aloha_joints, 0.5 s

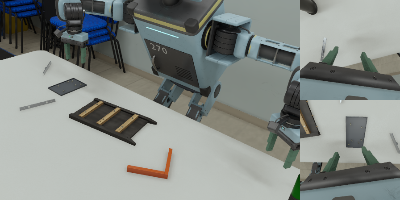R joints 121 69 -82 130 -85 96 -133, 393 -298 904, 0 0 -100, 26 -97 -1, 70. L joints 123 98 -89 97 91 -92 -31, 365 616 876, -1 -1 -100, -51 -86 1, 70. Torso joints 341. Base. Camera 1208 744 1461, -69 -52 -50, -63 77 8
[2.143, 1.708, -1.554, 1.701, 1.583, -1.612, -0.537, 0.64, 2.113, 1.205, -1.423, 2.275, -1.480, 1.674, -2.330, 0.63, 0.341, 0.000, 0.000, 0.000]

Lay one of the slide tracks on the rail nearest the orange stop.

[2.045, 1.671, -1.589, 1.299, 1.606, -1.482, -0.956, 0.64, 2.112, 1.204, -1.424, 2.274, -1.480, 1.674, -2.330, 0.63, 0.341, 0.000, 0.000, 0.000]
